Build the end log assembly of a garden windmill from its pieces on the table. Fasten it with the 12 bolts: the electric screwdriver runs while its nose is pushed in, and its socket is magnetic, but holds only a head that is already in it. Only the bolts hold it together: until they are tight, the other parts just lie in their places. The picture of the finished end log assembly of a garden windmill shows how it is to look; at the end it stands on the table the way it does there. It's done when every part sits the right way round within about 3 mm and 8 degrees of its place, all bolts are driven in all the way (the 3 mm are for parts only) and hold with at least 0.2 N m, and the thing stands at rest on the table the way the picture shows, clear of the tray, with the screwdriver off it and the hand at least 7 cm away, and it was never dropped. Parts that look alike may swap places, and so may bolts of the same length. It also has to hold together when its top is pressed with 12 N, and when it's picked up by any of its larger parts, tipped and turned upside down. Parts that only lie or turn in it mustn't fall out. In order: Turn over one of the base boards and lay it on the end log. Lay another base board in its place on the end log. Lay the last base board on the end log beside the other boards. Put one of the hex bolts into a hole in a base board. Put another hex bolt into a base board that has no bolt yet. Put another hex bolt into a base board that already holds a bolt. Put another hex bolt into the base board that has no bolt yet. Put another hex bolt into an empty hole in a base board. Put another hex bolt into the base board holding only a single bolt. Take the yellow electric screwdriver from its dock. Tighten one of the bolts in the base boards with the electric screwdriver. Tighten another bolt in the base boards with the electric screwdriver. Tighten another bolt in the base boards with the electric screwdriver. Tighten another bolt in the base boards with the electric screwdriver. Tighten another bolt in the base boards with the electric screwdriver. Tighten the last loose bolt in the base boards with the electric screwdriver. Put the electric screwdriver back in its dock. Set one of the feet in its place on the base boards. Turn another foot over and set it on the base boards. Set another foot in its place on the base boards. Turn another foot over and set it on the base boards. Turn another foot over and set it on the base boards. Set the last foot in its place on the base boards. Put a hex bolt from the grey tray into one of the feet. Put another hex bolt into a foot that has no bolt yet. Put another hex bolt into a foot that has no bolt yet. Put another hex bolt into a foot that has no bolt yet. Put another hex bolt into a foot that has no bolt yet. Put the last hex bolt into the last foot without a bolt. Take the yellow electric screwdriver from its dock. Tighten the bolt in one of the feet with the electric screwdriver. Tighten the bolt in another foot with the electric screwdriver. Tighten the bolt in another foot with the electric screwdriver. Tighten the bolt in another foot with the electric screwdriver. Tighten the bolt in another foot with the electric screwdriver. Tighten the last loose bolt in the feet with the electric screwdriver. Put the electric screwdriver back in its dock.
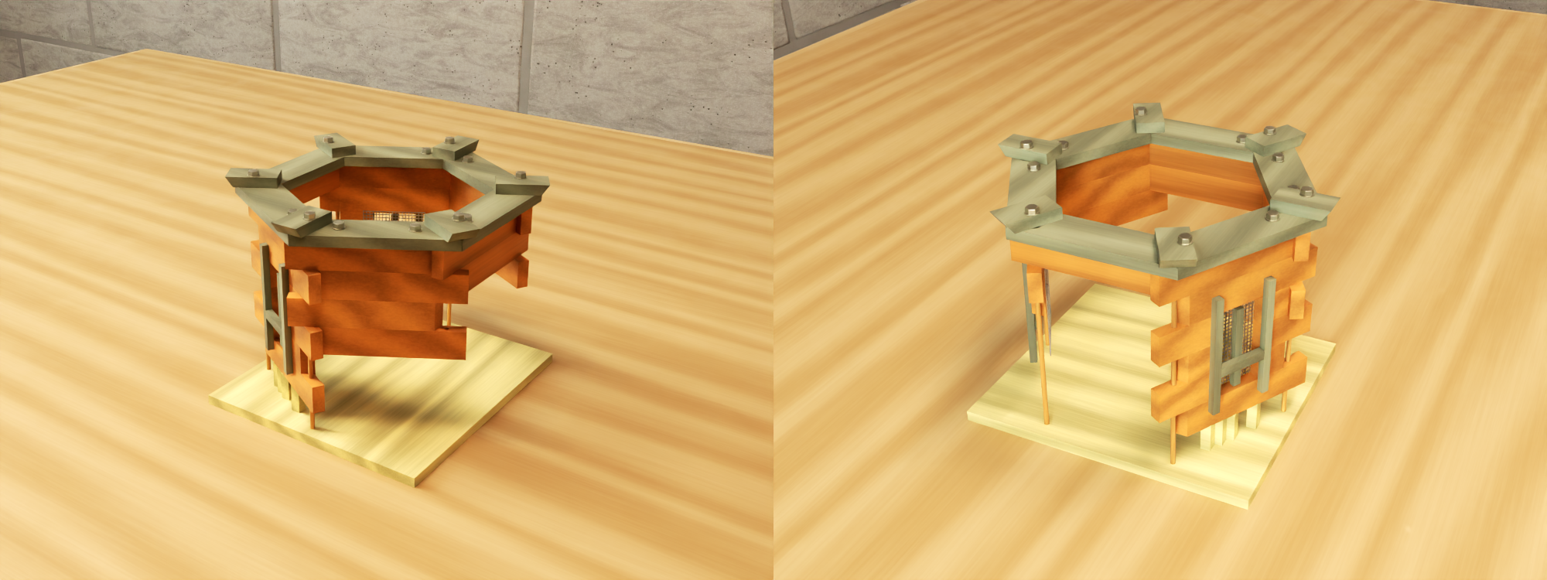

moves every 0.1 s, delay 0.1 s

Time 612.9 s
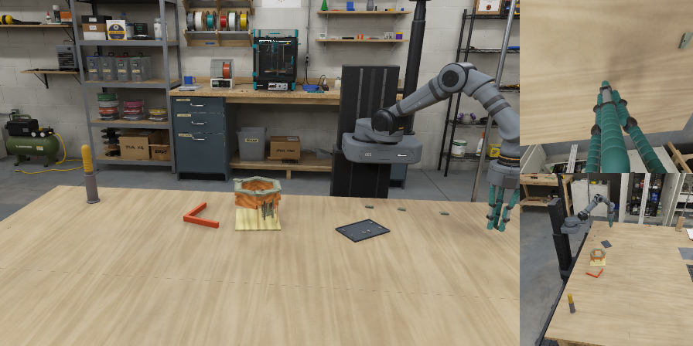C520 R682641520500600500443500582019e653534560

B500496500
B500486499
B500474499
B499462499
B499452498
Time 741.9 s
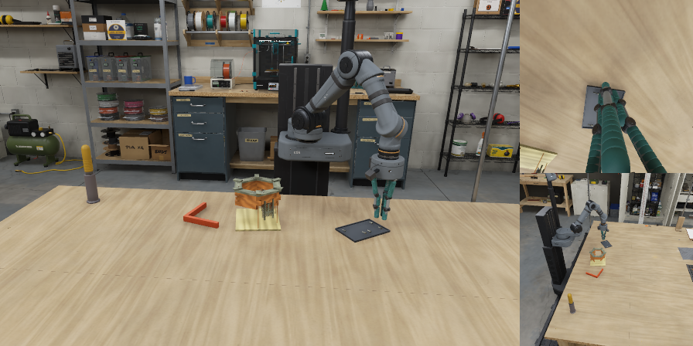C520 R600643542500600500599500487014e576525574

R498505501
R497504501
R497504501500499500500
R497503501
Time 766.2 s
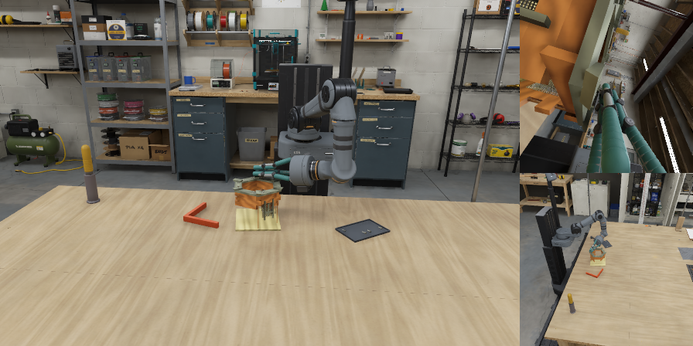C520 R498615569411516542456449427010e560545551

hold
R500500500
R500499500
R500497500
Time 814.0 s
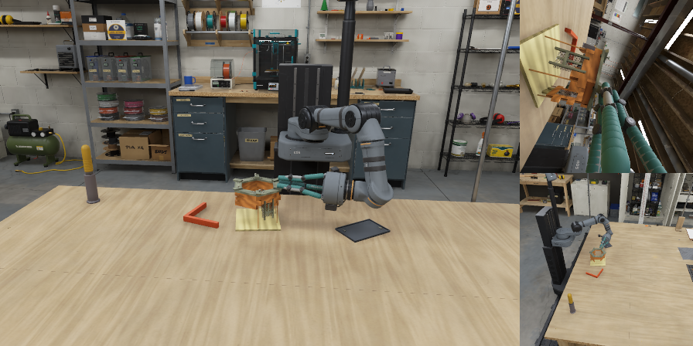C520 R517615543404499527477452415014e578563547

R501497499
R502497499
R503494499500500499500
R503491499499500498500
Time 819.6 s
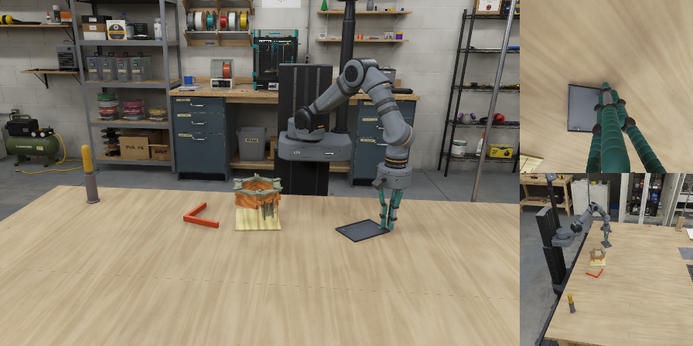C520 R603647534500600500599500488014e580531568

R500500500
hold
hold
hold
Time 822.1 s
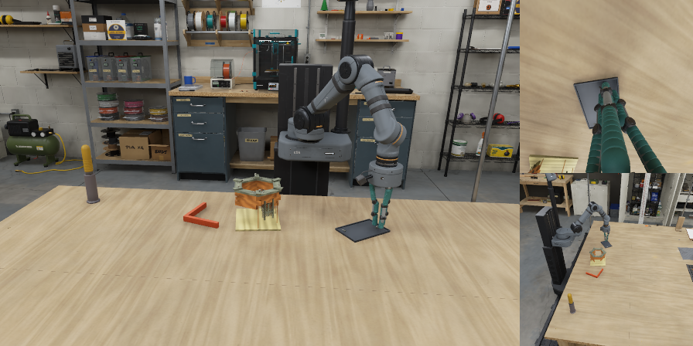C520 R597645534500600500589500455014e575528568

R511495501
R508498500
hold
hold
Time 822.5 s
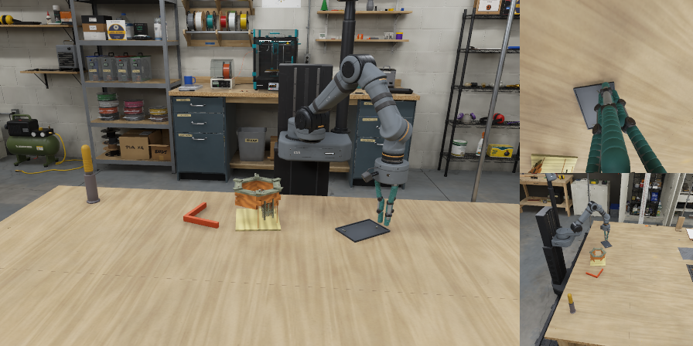C520 R601643534500600500589500455014e577528569

R500500500
hold
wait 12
R500500500500501500500
R499500499500508500500
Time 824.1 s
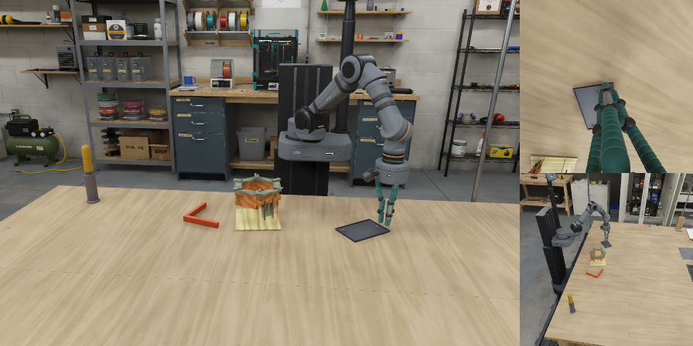C520 R601643533500600500589500455014e577528569

R498500497500517500500
R497500496500524500500
R497500496500526500500
R497500498500522500500
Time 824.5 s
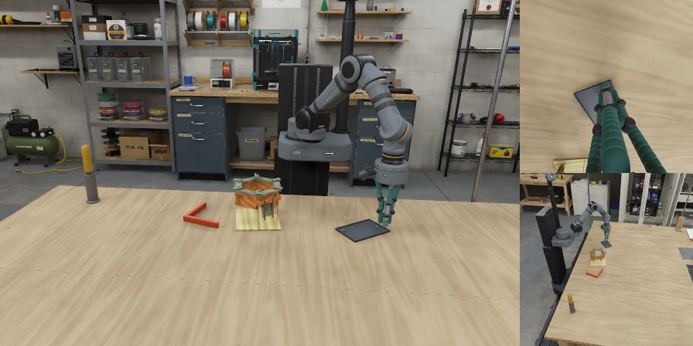C520 R600643532500600500574500432014e577528568

R498500499500515500500
R499500499500508500500
hold
hold
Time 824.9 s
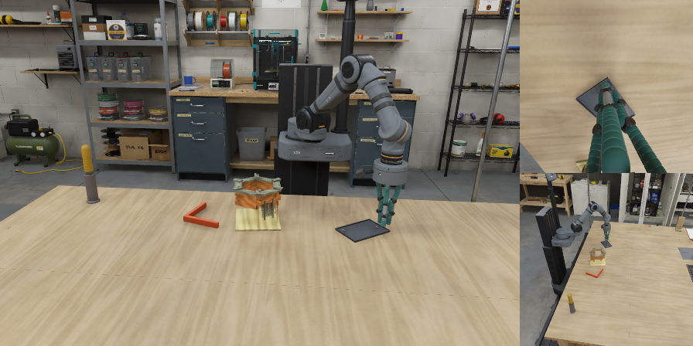C520 R599643532500600500559500419014e577528568

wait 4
R497501501
R493503502
R491504503500499500500
R491504503
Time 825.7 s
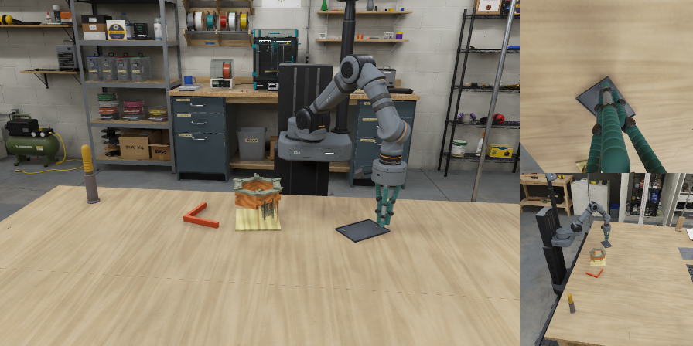C520 R598644532500600500559500420014e576528568

R493504503500499500500
R495505502
R496505501
R498504500
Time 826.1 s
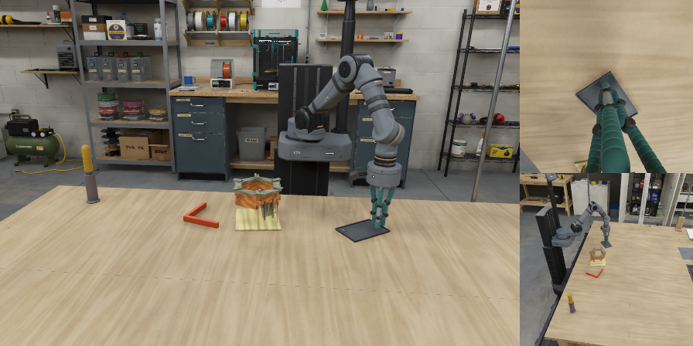C520 R595646533500600500561500420014e575528568

hold
hold
hold
R500501500
hold
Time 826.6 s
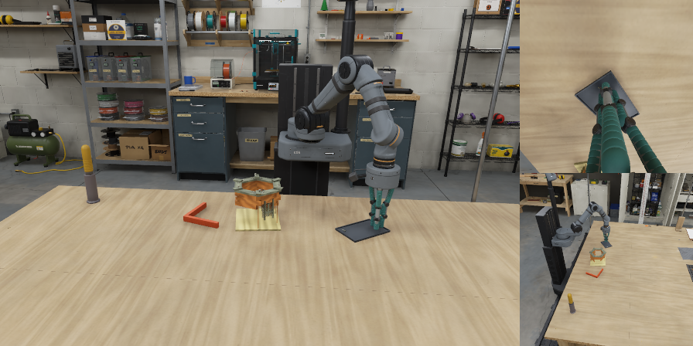C520 R594647533500600500560500420014e575529567

R500500500
R500500500
R500502500
R500503500
R500503500
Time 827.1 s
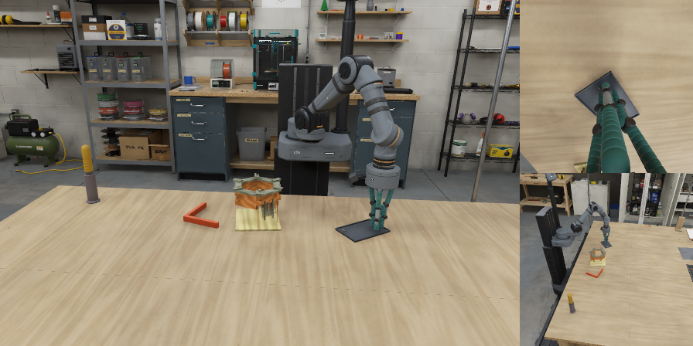C520 R594647533500600500560500420014e575529567

R500502500
R500502500
hold
R500501500
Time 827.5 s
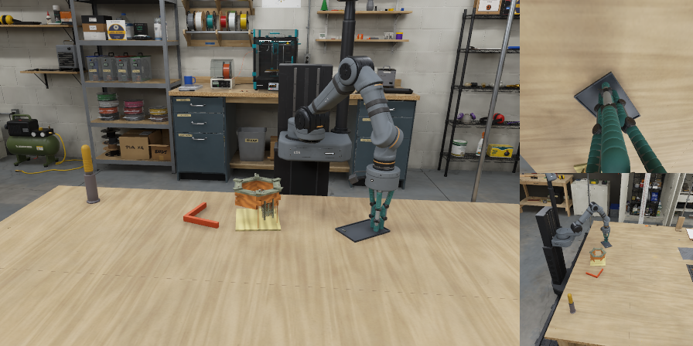C520 R594648533500600500560500420014e575529566

R500502500
hold
R500500500
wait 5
R500500500500500500495
hold
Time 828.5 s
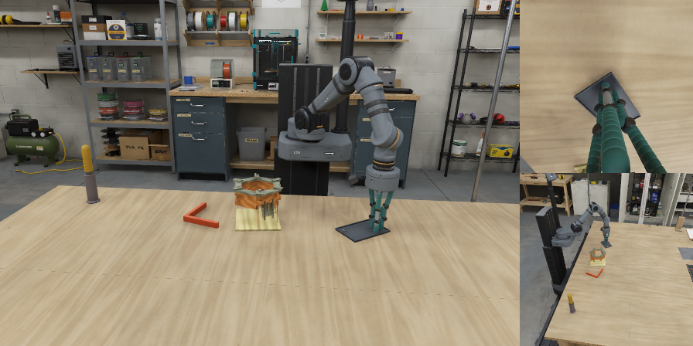C520 R594649533500600500560500420014e575530566

hold
hold
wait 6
R500499500500500500495
R500498500500500500495
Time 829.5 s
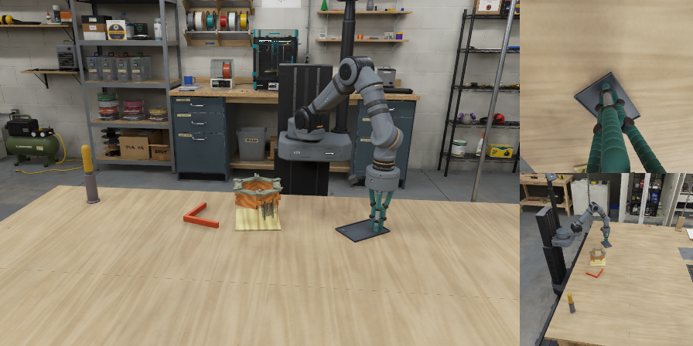C520 R594649533500600500560500420010e575530566

R500496500500500500495
R500495500
R493490502500503503500
R480482505500509509500
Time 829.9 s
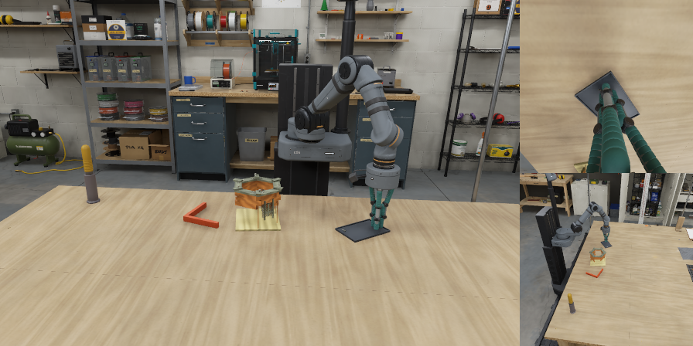C520 R594647533500600500560500420009e575529567

R468476509500514514500
R461474513500517518500
R458473515499518520500
R457473514497519521500
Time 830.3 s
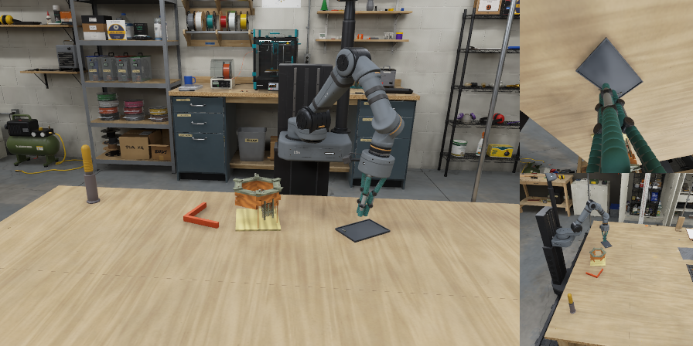C520 R580636538480598502541510409009e574523572

R458473514495519521500
R458473514494518521500
R459474515493517521500
R459473515492517522500
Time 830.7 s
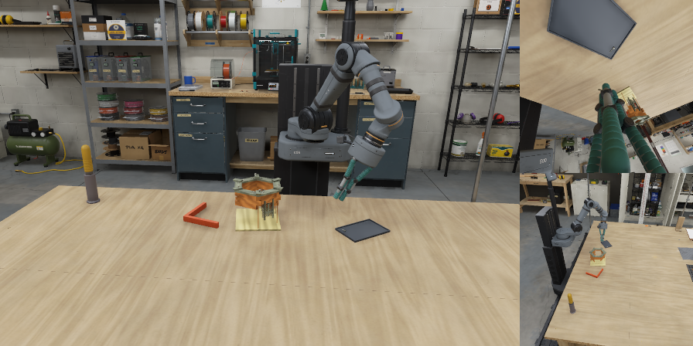C520 R562625544454588504511510401009e574519577

R459473515491517522500
R458473514490516521500
R458473515489514521500
R459473516488513522500
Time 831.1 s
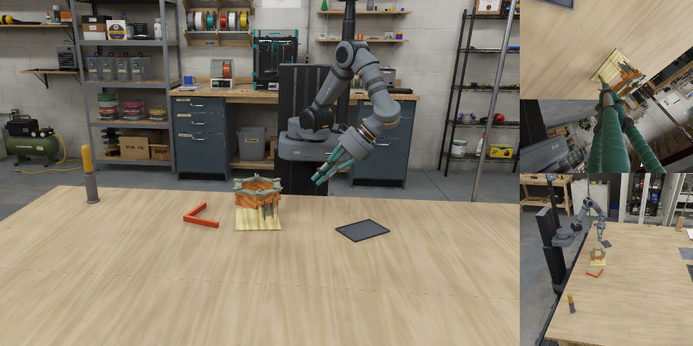C520 R544613551431572507486496401009e574518580

R460477516487512522500
R460484516486511521500
R462490515487509519500
R466493513489507517500
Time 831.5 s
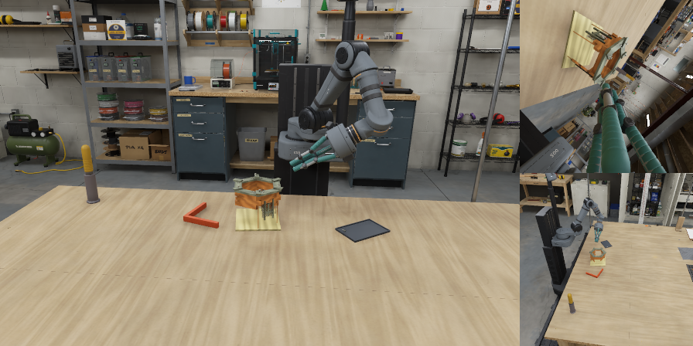C520 R527604558413549508474471408009e574518579

R473495510491505513500
R481497508493503509500
R489498505496502505500
R496499502498501502500
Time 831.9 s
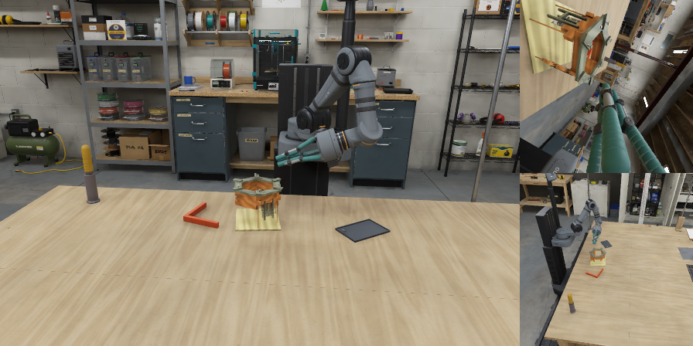C520 R516603562407534509475455414009e574522574

hold
R500500500
hold
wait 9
R499503499500500502500
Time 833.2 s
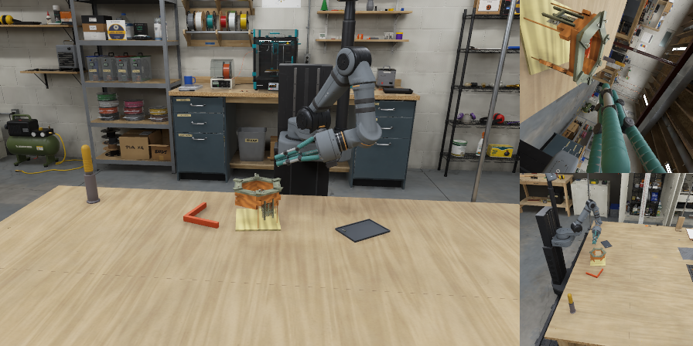C520 R516602562406534510475454415009e574523573

R498507499501500506500
R498510498501500508500
R499511498501500508500
R499512500501500507500
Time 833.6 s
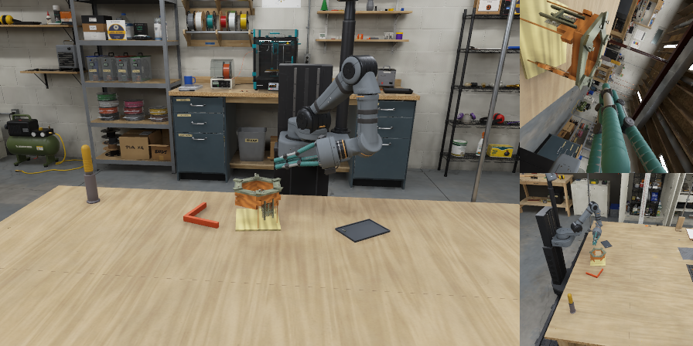C520 R515606562404525510479453414009e578529568

R500512500500500506500
R500511500500500504500
R500509500
R499507501
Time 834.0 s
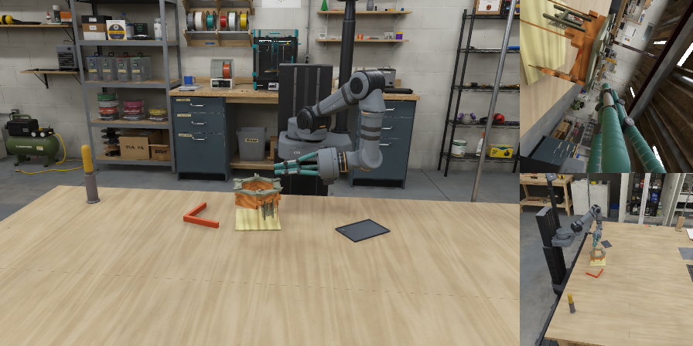C520 R515611562402516511483452414009e583540561

R499505500
R500503500
hold
R500500500
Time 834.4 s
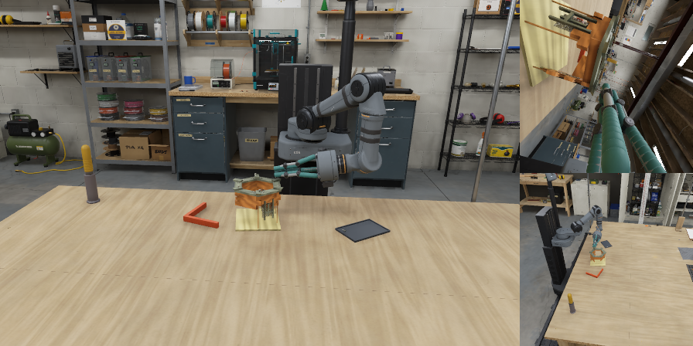C520 R515613562402517511482452414009e583541560

hold
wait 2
R500501501500499501500
R500502501
R500502500500500500500
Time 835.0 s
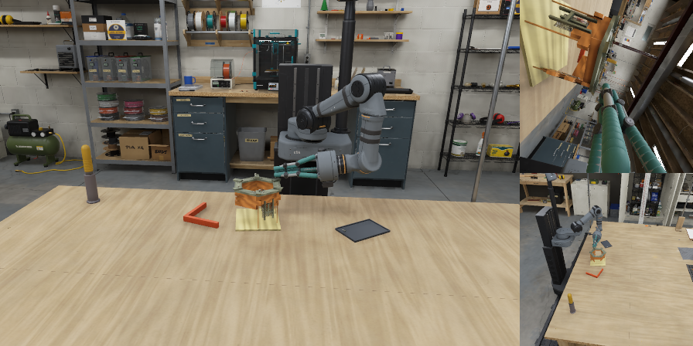C520 R515613562402516510484452414009e584542560

R500502500
R500502501
R500502501
hold
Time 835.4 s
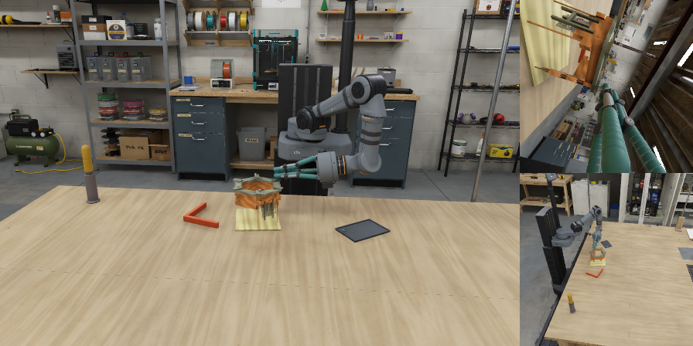C520 R515614562402516510483452414009e584543560

R500501500
hold
hold
R500501500
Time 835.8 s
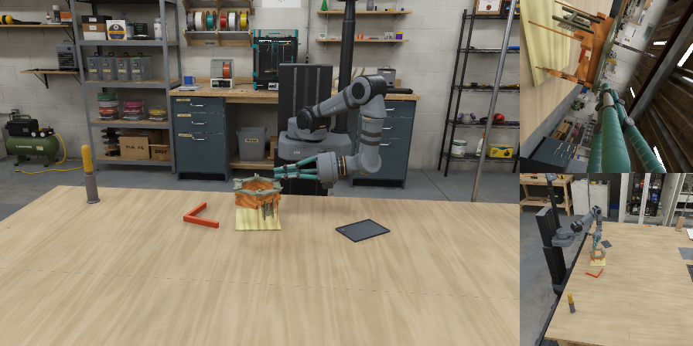C520 R515614562402516510483452414009e584543559

hold
R500501500
R500501500
R500502500
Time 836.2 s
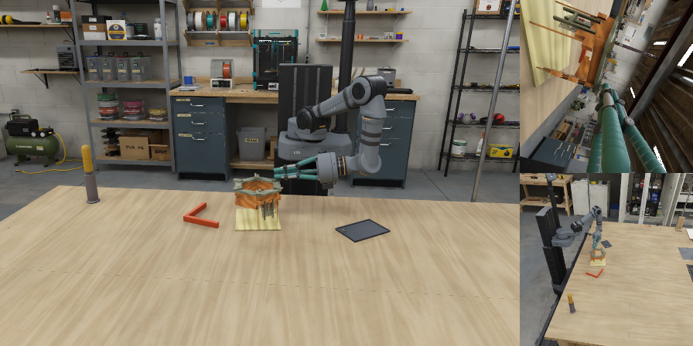C520 R515614562402516510483452414009e584543559

hold
hold
hold
hold
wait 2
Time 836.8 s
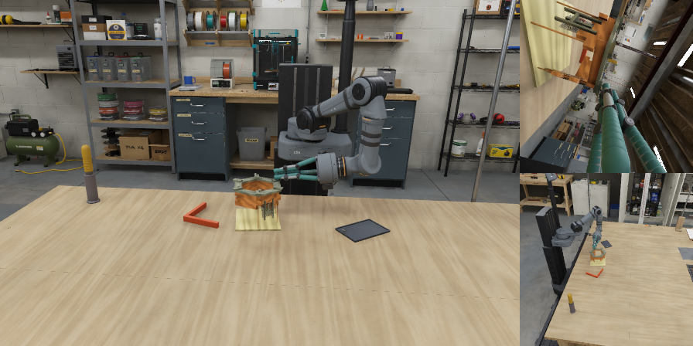C520 R515615562402516510483452414009e584544559

hold
hold
hold
hold
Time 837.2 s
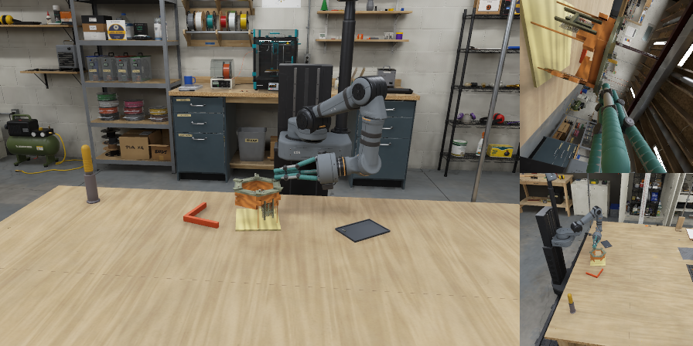C520 R515615562402516510483452414009e584544559

hold
hold
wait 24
R500499500500500500514
R500499500500500500505
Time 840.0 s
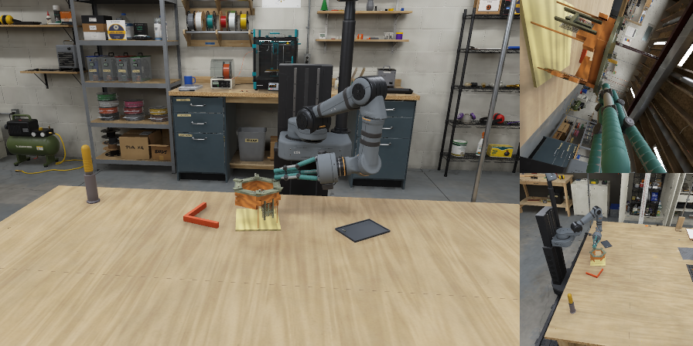C520 R515615562402516510483452414009e584544559

hold
hold
hold
R500499500
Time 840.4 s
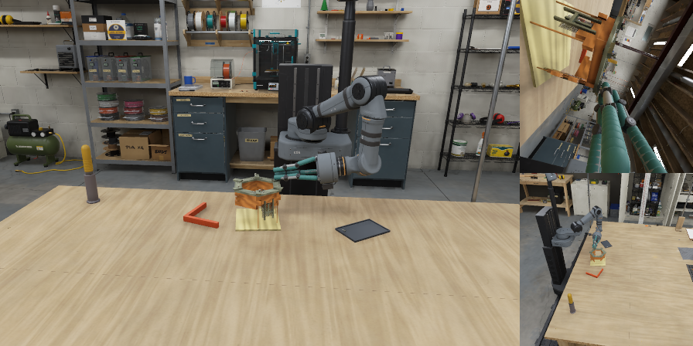C520 R515614562402516510483452414014e584544559

R501497500
R502496500
R504494500500500499500
R504491500500500497500
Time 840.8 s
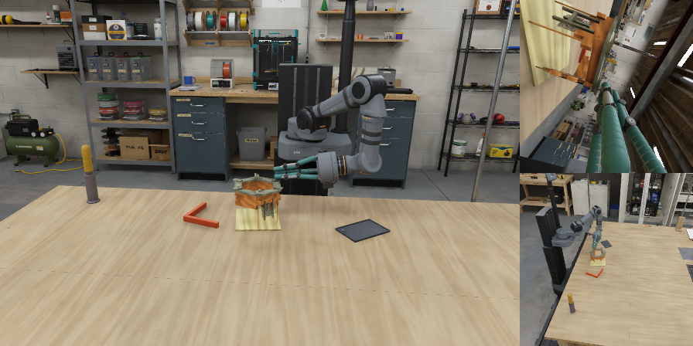C520 R515614562402517510483452414014e584543560

R503488500499500494500
R502486500499500491500
R502484500499500487500
R501482501499500484500
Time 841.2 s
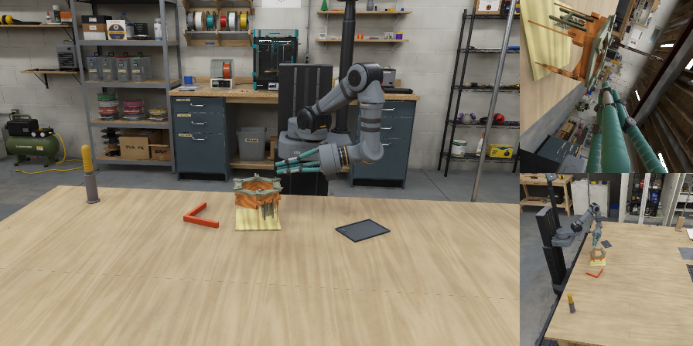C520 R517609562404526510479453414014e581532566

R504485498502499484500
R512492491509495486500
R522501484516491486500
R527506480520487485500
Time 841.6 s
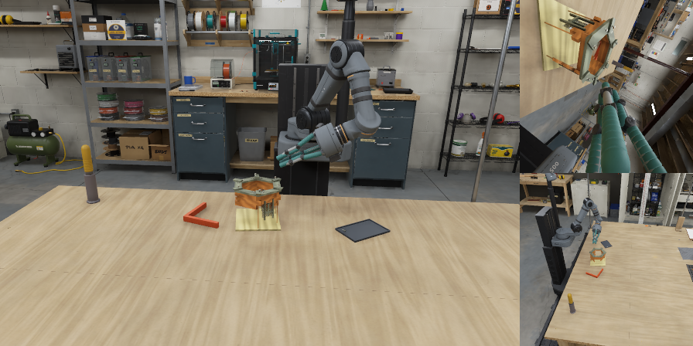C520 R519603561413548508471463411014e569517580

R527510480521485484500
R527513481520483483500
R527517480519481483500
R526520481518480483500
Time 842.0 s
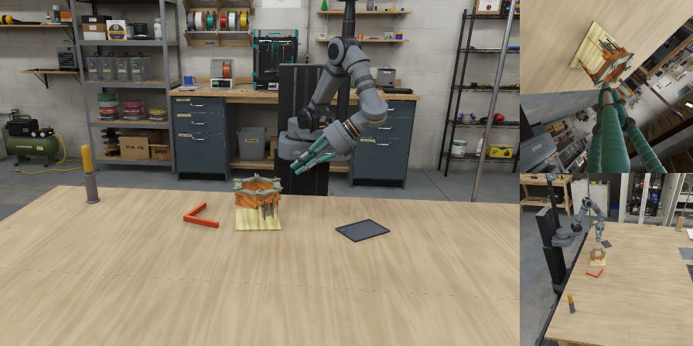C520 R531606552425566508487497401014e568515582

R525522483517479483500
R525523484516478483500
R526524485515477482500
R527525485513476482500
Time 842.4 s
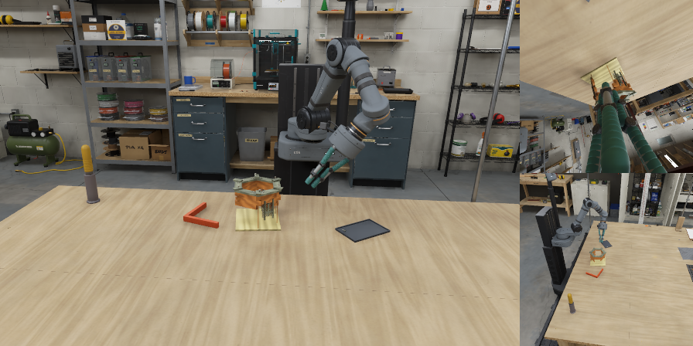C520 R543616544441581506521522405014e567516579

R527524486511475482500
R528523488510474483500
R529523488509474483500
R530523486507474483500
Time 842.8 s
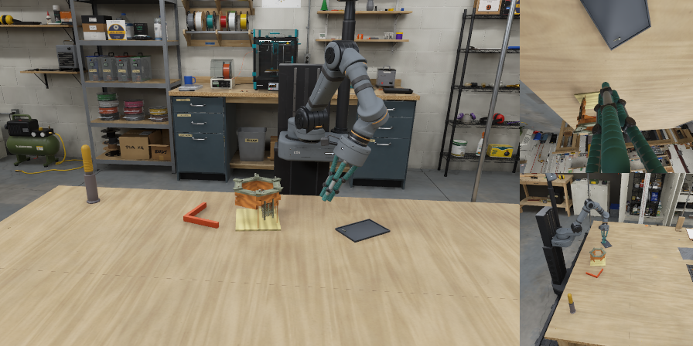C520 R554626538462592503560527425014e565518575

R528523486506474483500
R527522488504474483500
R525520489502475484500
R521517491501479487500
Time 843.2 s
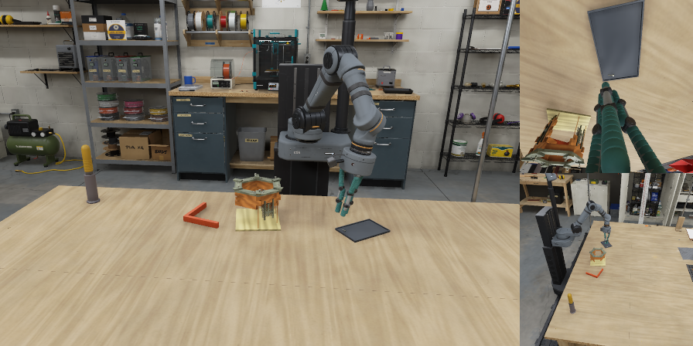C520 R567635532484599501589515456014e562522570

R517514494500484490500
R511512497499490493500
R505509499500495496500
R502504500500498498500
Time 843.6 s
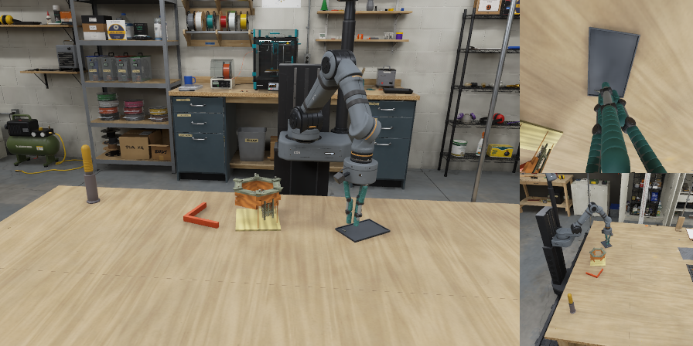C520 R574642528498600499598502480014e561525567

hold
hold
hold
hold
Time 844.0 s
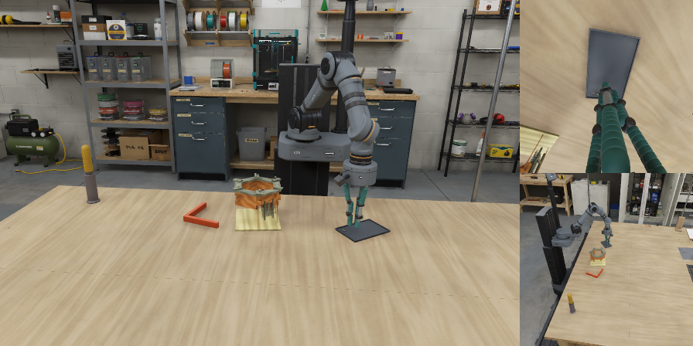C520 R575643528500600499598500482014e560526566

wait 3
R499502500500499500500
R497503501500497500500
R495504501501497500500
R495503500501497500500
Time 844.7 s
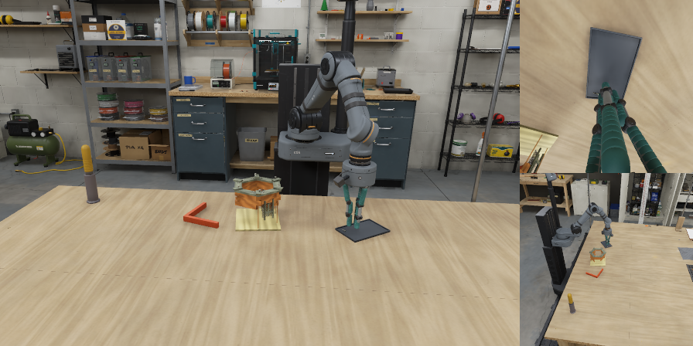C520 R574643528500600499599500484014e560526566

R495503500500497500500
R495503500499496500500
R495503500500496500500
R496503501500497500500
